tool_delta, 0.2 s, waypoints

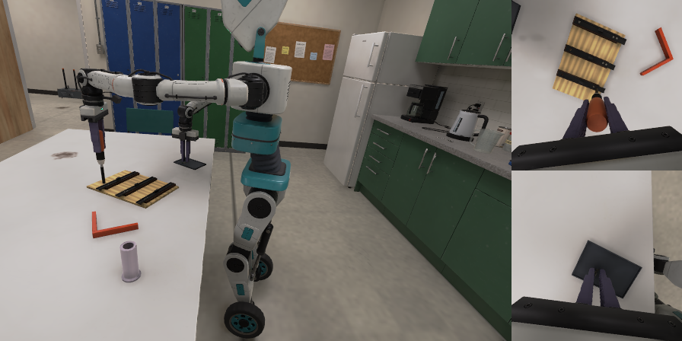R -326 553 1339, 0 100 0, 98 0 -17, 13. L -572 390 980, -1 100 0, 15 0 -99, 35. Base. Camera 578, 4 40 92, 99 -11 0

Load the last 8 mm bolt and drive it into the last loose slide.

R500500500 L500500499499500500490 B500500500
